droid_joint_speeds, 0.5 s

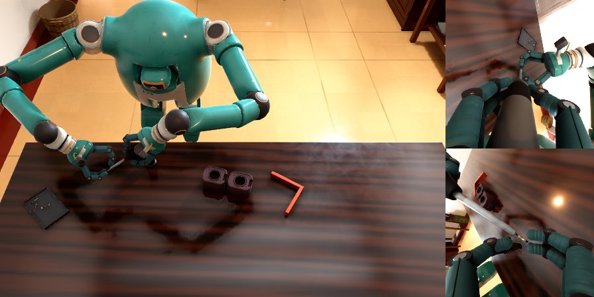R joints 72 73 -53 105 -65 53 -89, 500 -132 898, 7 70 -71, 59 -60 -54, 20, tips 0 -19 130, 12 18 131, -12 18 131. L joints 89 45 -46 92 -77 71 -50, 513 -38 996, -6 -69 -72, -34 -66 67, 24, tips 0 21 145, 12 -20 146, -12 -22 146. Torso joints 426. Base. Camera 1255 255 1935, -64 0 -77, -1 100 1

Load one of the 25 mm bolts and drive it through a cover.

[-0.01, 0.07, 0.05, 0.01, 0.07, 0.05, -0.04, 0.84, 0.000, 0.000, 0.000, 0.000, 0.000, 0.000, 0.000, 0.000, 0.000, 0.02, 0.06, -0.01, 0.02, 0.02, 0.07, 0.05, 0.93, 0.000, 0.000, 0.000, 0.000, 0.000, 0.000, 0.000, 0.000, 0.000, 0.000, 0.000, 0.000, 0.000]
